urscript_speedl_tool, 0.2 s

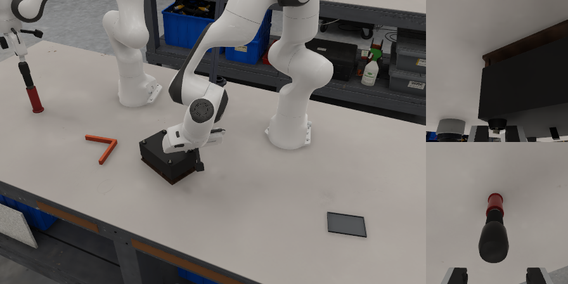R -766 672 1386, 1 100 0, 60 0 -80, 54. L -71 833 1003, -15 88 46, -96 -2 -28, 15. Camera 1697, 0 63 78, 100 -1 0

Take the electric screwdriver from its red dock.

speedl(in_tool([0.001, -0.011, 0.055, 0.00, 0.00, 0.00]), a=5) # right
rq_move(84) # right
speedl(in_tool([0.000, 0.000, 0.000, 0.00, 0.00, 0.00]), a=5) # left
rq_move(207) # left
